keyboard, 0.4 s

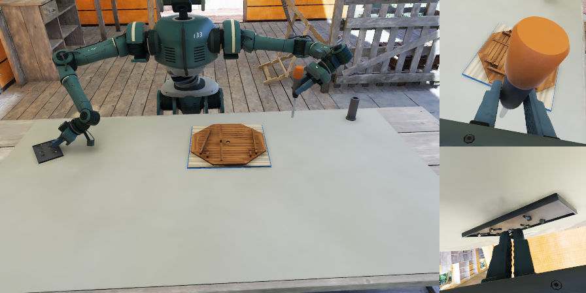R -701 763 1183, -82 57 -6, 7 0 -100, 5. L 292 547 1219, -79 60 -16, -21 -1 98, 29. Base. Camera 793, -1 55 83, 100 1 0

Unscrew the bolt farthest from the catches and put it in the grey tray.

R> f6 w1 z15 L> x29
